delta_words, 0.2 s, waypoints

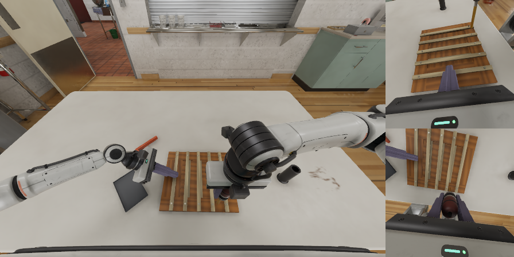R 95 426 116, 0 100 0, 100 0 0, 37. L -80 560 230, 72 70 0, -1 1 -100, 0. Base. Head 0 48. Camera 593, 0 74 67, 100 0 0

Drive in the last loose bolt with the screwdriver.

R right 27 down 1 tipaway 0 close 37 L left 2 down 7 near 2 tipnear 1 tipleft 2 B499500500
